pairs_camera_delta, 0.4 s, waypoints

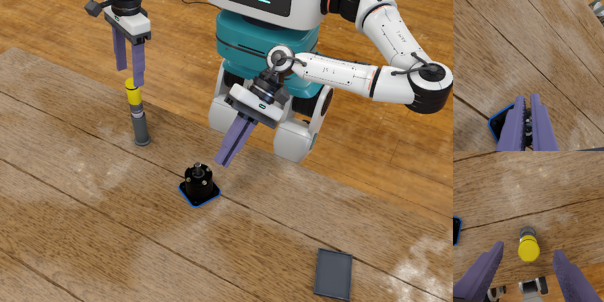R -237 -191 1121, -10 72 68, -62 -58 53, 70. L -9 20 1050, -51 84 18, -75 -33 -57, 8. Base. Camera 945, 0 -67 -74

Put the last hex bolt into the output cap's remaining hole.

R: position x=+0 y=+0 z=+0 | L: position x=-64 y=-31 z=+60 rotation rx=-31.0 ry=+27.6 rz=+9.2 grip=-3 | base forward=+0 left=+0 turn_left=+0.0
